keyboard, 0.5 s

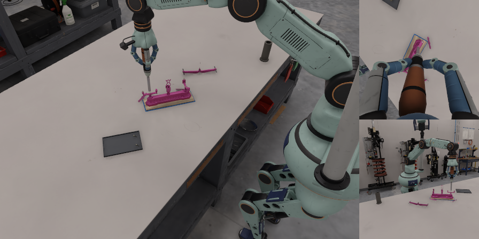R -133 613 885, -2 100 2, -25 -2 97, 22, tips 0 -25 144, 14 7 142, -14 7 142. Base. Camera 836, 0 73 69, 100 1 0

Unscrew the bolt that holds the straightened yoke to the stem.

> d2 f2 w1 k1 e37 j1 x15
